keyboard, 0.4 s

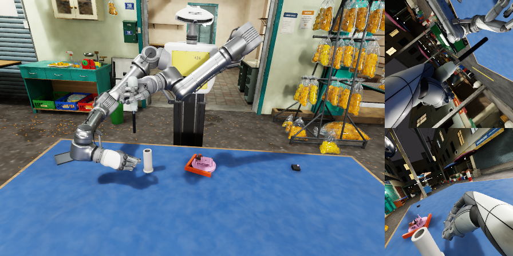R -205 529 759, 72 48 50, 64 -18 -74, 0, tips 19 44 122, 20 56 123, 7 48 68, -12 47 60. L -203 229 671, -12 5 -99, 98 -14 -13, 0, tips 19 -51 132, 17 -66 134, 7 -41 78, -9 -36 72. Base. Camera 628, 2 43 90, 100 -5 0

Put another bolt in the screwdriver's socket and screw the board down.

R> d1 r24 s9 i10 e8 l11
